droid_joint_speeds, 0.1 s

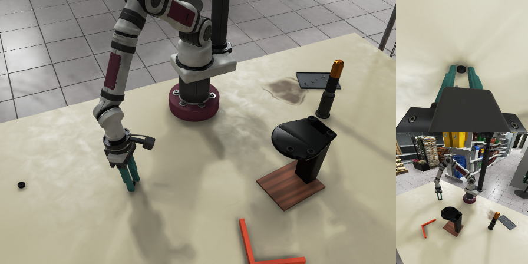R joints 56 44 106 6 39 51, 248 -299 16, 11 12 -99, -76 65 0, 26. Camera 937 -445 871, -65 32 -69, 42 91 2

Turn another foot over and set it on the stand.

[-0.45, -0.10, 0.18, -1.19, -0.33, 1.63, 0.68]
